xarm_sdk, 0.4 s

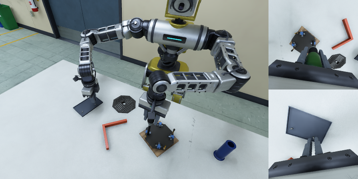R 395 -361 45, 0 3 -100, -98 -18 0, 10. L 492 -5 156, 1 -1 -100, -17 -99 1, 36. Base. Camera 856 24 658, -70 -21 -68, -32 95 4
right.set_servo_cartesian([394.6, -360.9, 45.2, -179.8, 2.0, -79.7])
right.set_gripper_position(80)
left.set_servo_cartesian([491.8, -5.1, 156.4, 179.7, -0.7, -9.9])
left.set_gripper_position(281)
base.move(0.0, 0.0, 0.0)

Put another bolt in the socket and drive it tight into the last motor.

right.set_servo_cartesian([394.8, -361.0, 45.3, -179.8, 2.0, -79.7])
right.set_gripper_position(157)
left.set_servo_cartesian([497.0, -4.2, 151.2, 179.1, 1.3, -9.9])
left.set_gripper_position(205)
base.move(0.0, -0.1, 0.0)
